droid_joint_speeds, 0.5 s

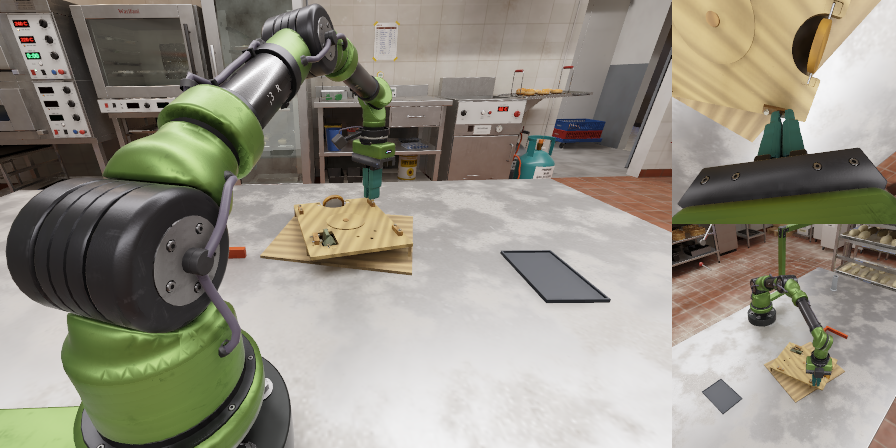R joints 19 60 -11 49 -15 85 3, 538 -229 60, 0 0 -100, 82 58 0, 6. Camera -174 -122 314, 90 -2 -43, -3 -100 -1

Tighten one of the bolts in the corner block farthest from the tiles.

[-0.12, -0.02, -0.27, 0.08, 0.25, -0.03, 1.26, 0.93]
